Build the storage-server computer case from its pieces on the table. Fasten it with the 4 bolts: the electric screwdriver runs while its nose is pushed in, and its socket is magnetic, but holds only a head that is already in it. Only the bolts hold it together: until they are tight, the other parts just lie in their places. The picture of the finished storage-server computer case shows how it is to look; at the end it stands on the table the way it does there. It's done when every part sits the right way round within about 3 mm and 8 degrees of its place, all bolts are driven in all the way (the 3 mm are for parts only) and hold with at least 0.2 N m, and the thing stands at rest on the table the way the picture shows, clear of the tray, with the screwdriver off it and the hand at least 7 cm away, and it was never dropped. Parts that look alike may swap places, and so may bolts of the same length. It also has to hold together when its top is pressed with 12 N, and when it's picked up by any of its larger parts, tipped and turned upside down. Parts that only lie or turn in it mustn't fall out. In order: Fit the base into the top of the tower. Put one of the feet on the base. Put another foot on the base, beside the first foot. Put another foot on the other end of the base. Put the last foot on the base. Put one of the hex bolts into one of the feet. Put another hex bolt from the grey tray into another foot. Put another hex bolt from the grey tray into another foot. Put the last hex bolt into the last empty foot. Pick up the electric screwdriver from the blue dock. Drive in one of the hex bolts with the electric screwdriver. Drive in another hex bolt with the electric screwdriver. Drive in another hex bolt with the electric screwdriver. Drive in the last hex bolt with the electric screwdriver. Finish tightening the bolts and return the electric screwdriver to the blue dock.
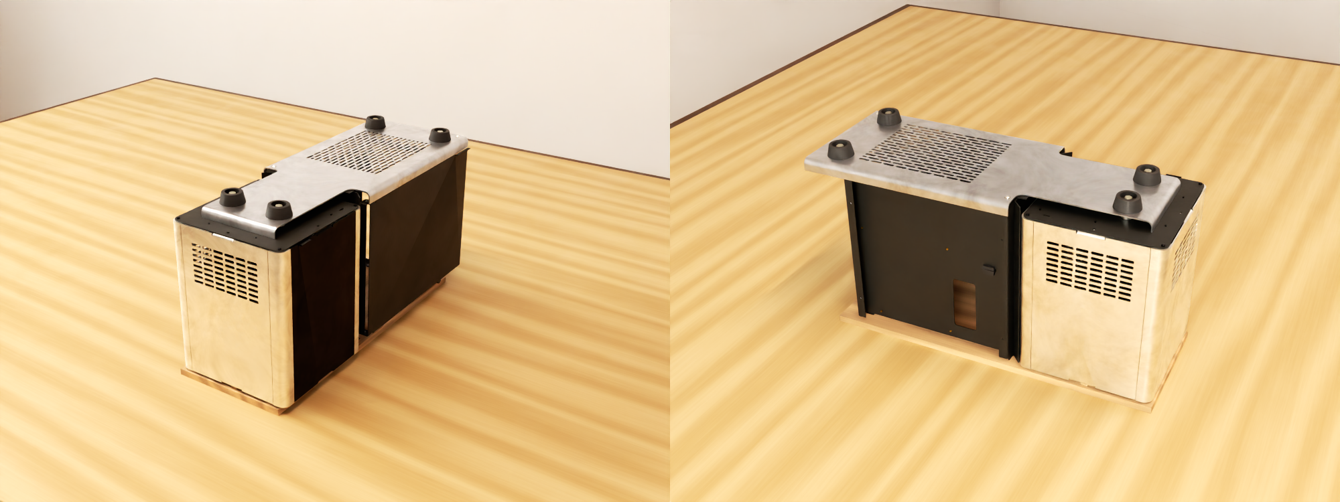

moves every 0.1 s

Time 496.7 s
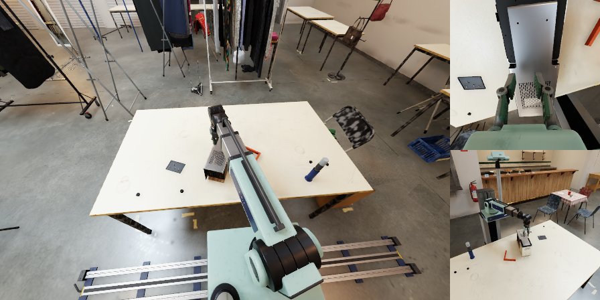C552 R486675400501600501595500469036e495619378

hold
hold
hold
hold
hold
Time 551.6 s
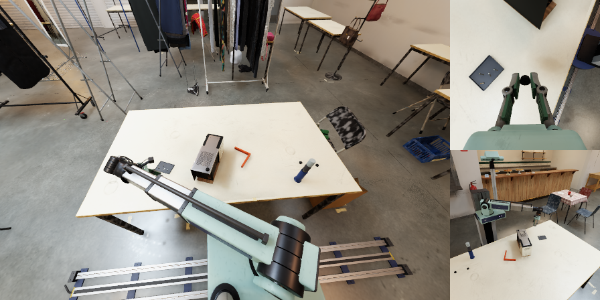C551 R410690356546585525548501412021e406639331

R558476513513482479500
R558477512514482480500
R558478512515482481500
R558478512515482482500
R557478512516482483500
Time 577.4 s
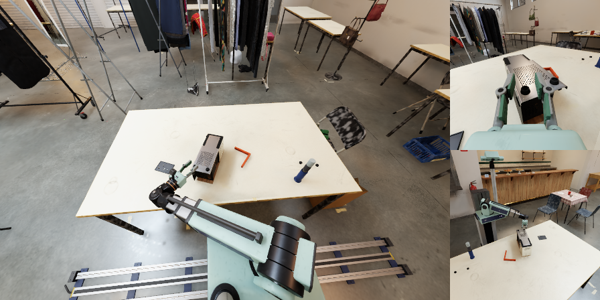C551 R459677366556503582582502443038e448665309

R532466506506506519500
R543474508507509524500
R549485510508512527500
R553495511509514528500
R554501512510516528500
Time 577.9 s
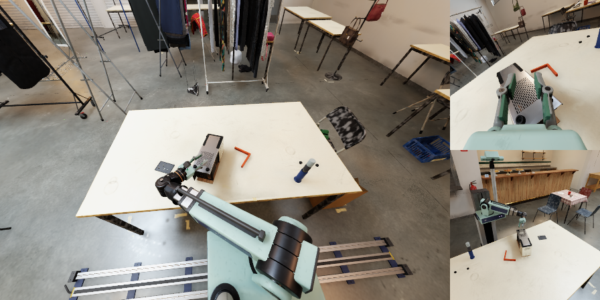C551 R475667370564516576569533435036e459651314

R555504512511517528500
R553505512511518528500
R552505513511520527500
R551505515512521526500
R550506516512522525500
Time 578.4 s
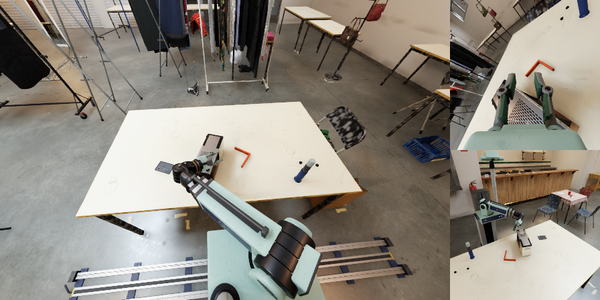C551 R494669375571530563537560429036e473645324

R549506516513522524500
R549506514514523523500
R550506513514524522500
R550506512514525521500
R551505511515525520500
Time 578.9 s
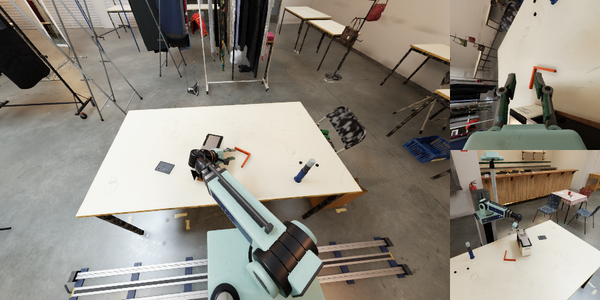C551 R516671381576546545488578439036e487640337

R550505510515525519500
R549505510515526518500
R549506509516526518500
R549506509516527517500
R550506507516527516500
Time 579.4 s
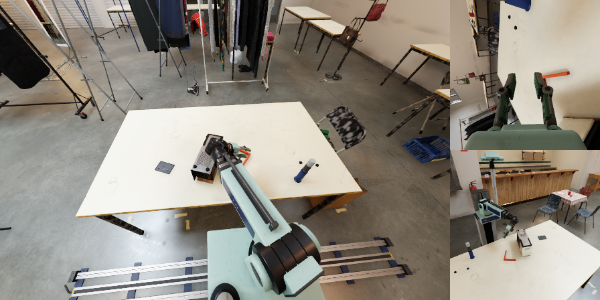C551 R535674386576559529450580467036e503637347

R550506507516528515500
R550506507516528514500
R549505507516528514500
R549505507517529513500
R549505507517529512500
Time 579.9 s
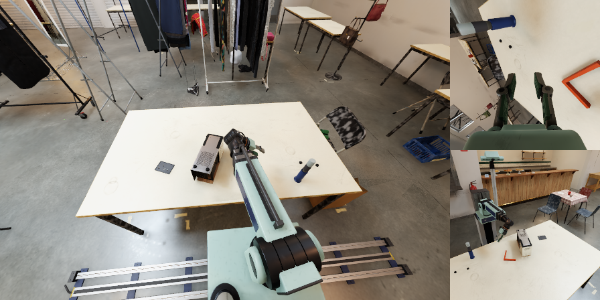C551 R553676389571568516430572503036e521634357

R548505508517529512500
R548504509516529511500
R548505509516530511500
R548506509516530510500
R548506509516530510500
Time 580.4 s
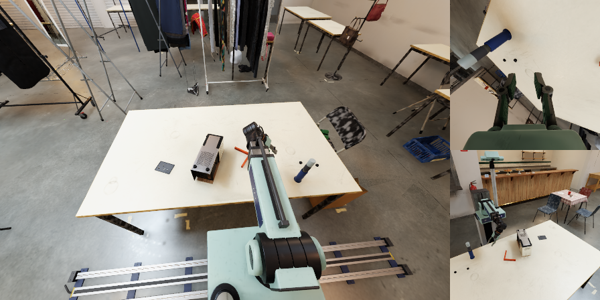C551 R574678393562578504431552551036e540631366

R548506510516530509500
R548505510516531509500
R549506510516531509500
R549506509515531509500
R549507508515531508500
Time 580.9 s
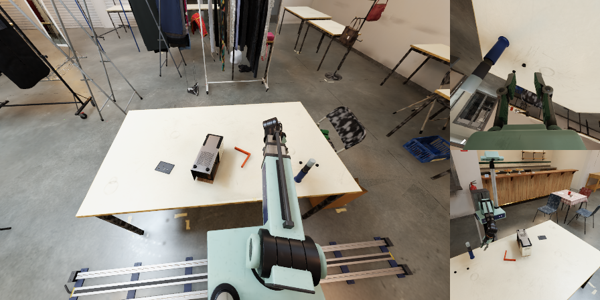C551 R592680396552585498452531582036e561630373

R548507508515531508500
R548507508515531507500
R549507509515531507500
R549508509514531507500
R549509509514531508500
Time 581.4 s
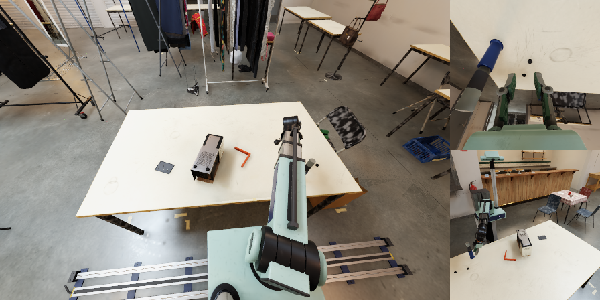C551 R613683400540592496493507600036e583630379

R548510508513532508500
R547514507513532508500
R544519506511532509500
R539530506509531509500
R532542505506528509500
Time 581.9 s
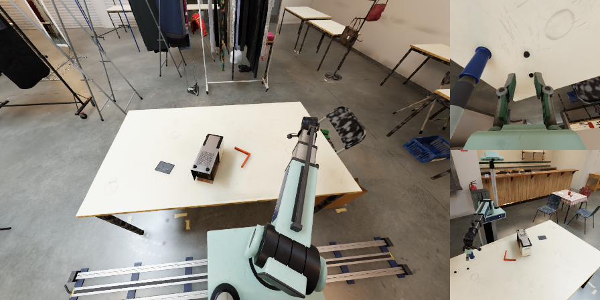C551 R631690403527596497536493593036e605633382

R523552504502522508500
R514555503499515507500
R507549502497509506500
R503540502496504504500
R501528501497502503500
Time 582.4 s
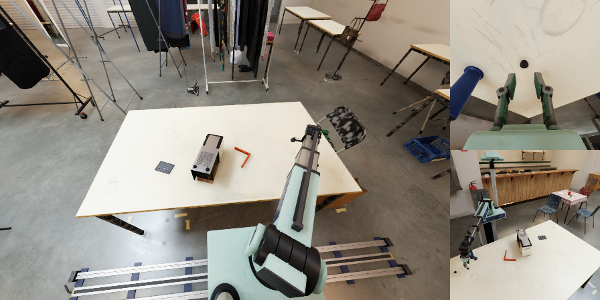C551 R637709404516598492556497583036e616649387

R500517500
R500508500499500501500
hold
hold
hold
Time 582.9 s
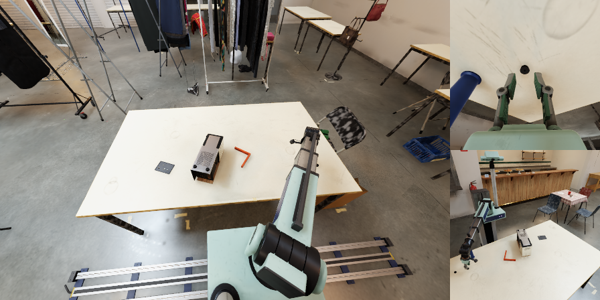C551 R637714404515598490556500583036e617652389

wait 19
R500501500
R500503500
R499508500
R499513501
R498517501
R499519501
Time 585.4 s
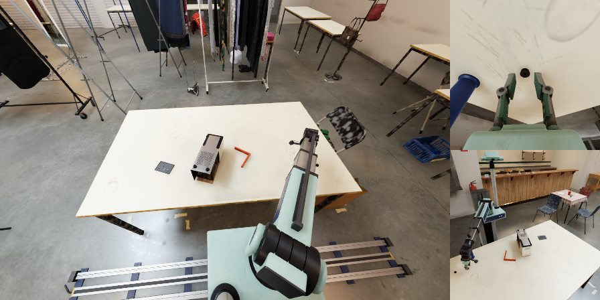C551 R637717405515598490556500583036e617655389

R499517501
R499512500
R499507500
R500503500
hold
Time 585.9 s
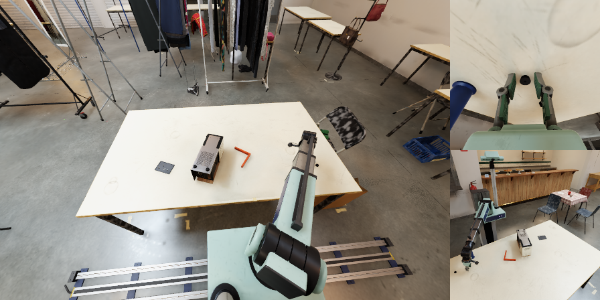C551 R637722405515598490556500583036e616659389

hold
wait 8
R500500500500500500478
hold
hold
hold
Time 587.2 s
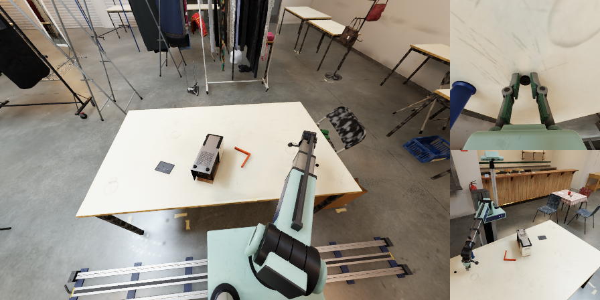C551 R637722405515598490556500583021e616659389

hold
hold
hold
R500500500500500500504
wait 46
R499497500
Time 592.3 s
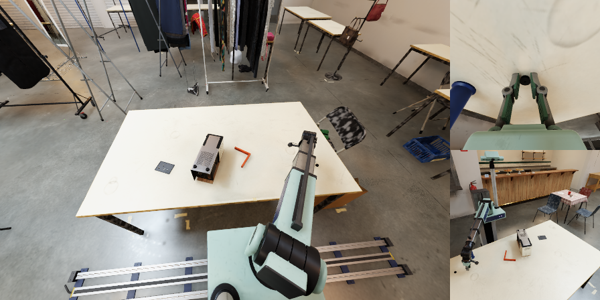C551 R637722405515598490556500583021e616659389

R497492500
R490483501
R480476503501499502500
R465473505503498504500
R453474507505497507500
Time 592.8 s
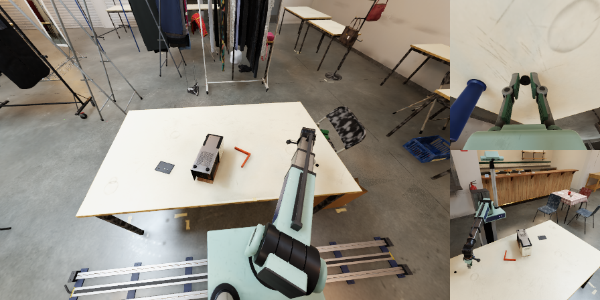C551 R630714406513599492555500584021e612654389

R444477508507495511500
R440479508508494514500
R438479508509493516500
R436479508509493517500
R435479509509493517500
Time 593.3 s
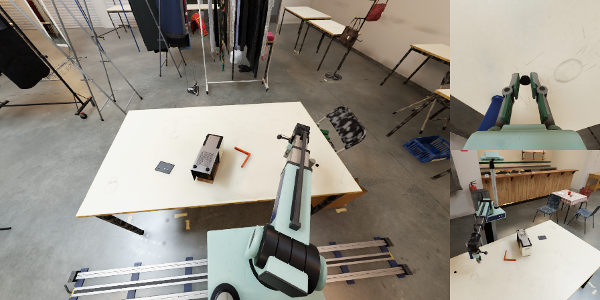C551 R606706409494600503548500588021e600645385

R435479509509493517500
R434479510509493518500
R435479510509492518500
R436479510508492519500
R437479510508492519500
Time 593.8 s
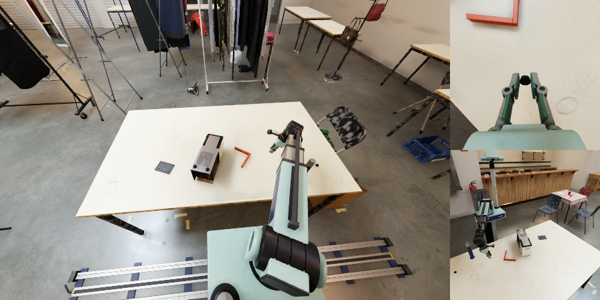C551 R580698412470595512538500592021e589641382

R437479509508493519500
R437479509507493519500
R437479509507493519500
R437479509506493519500
R437480510506493519500
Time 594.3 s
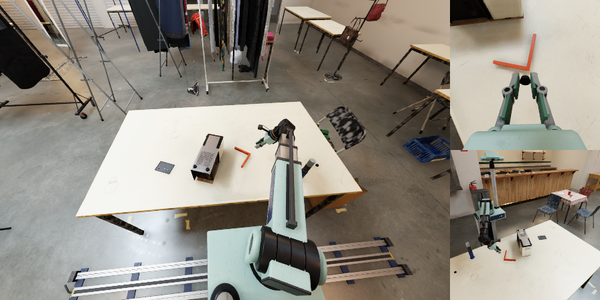C551 R557690415449584516530500595021e580639382

R436480511506493519500
R436480511505492519500
R435480511505492519500
R435480510504492519500
R435480509504493520500
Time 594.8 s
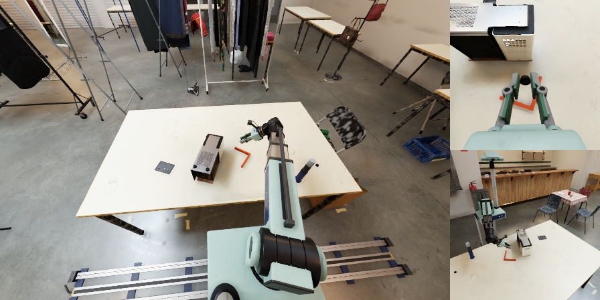C551 R529681420426566514519500598021e568640387

R436481508503493520500
R437481508503493519500
R437482509503493518500
R438483509502494516500
R441486510501496513500
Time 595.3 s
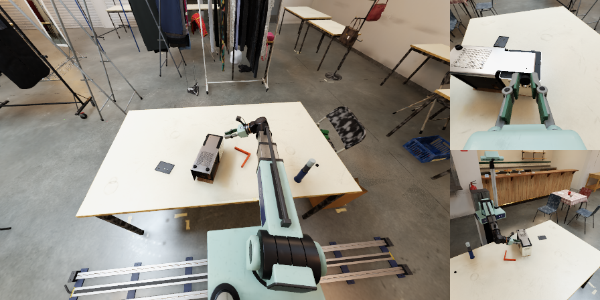C551 R506675422412547509510500600021e554644393

R449492509501497510500
R461502507
R475509504
R487511502
R494508501
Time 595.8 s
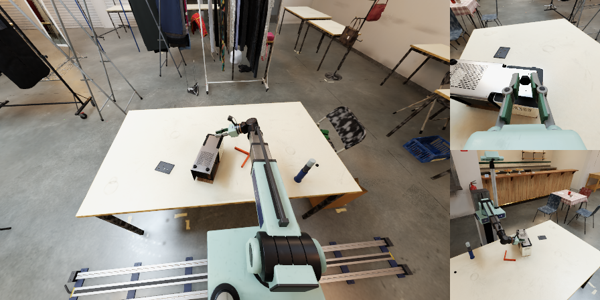C551 R491675425408539507507500600021e544648396

hold
R499502500
hold
hold
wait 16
R499502500
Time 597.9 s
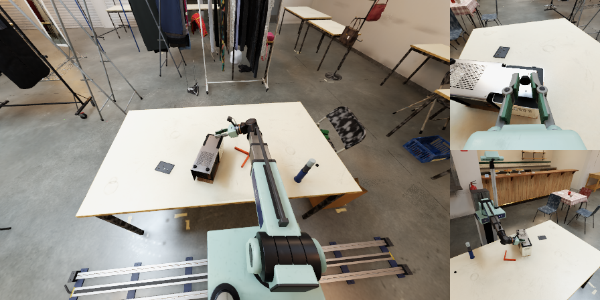C551 R490676425408539507507500600021e543649396

R499505500
R499509500
R500511500
R500512500
R500511500
